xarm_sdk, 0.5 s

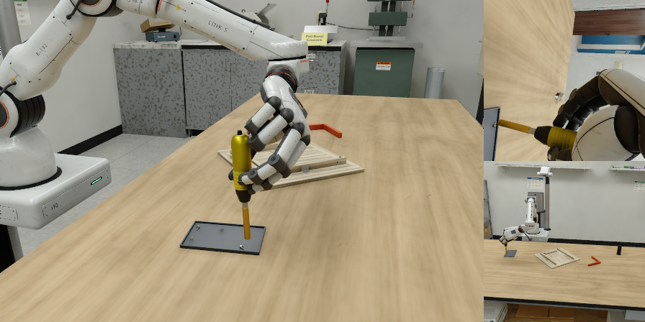R 671 -119 903, -51 -58 -63, 73 -68 3, 25, tips 22 43 176, 33 91 177, 9 89 178, -14 61 80, -31 59 72. Base. Camera 858 -742 1167, -28 90 -34, 96 29 -1
arm.set_servo_cartesian([671.4, -119.2, 903.4, 177.0, 50.6, 44.6])
arm.set_gripper_position(158)
arm.move_thumb(21.9, 43.4, 175.9)
arm.move_index(33.4, 90.9, 177.4)
arm.move_middle(9.1, 89.0, 177.5)
arm.move_ring(-14.3, 61.1, 79.5)
arm.move_little(-31.1, 59.1, 72.3)
base.move(0.0, 0.0, 0.0)

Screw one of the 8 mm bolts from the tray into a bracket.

arm.set_servo_cartesian([654.3, -108.9, 902.9, 173.4, 39.3, 25.9])
arm.set_gripper_position(67)
arm.move_thumb(23.9, 66.2, 168.9)
arm.move_index(32.3, 80.1, 174.5)
arm.move_middle(8.6, 78.9, 173.4)
arm.move_ring(-14.7, 61.7, 79.7)
arm.move_little(-30.2, 58.6, 72.9)
base.move(-0.1, -0.2, 0.0)
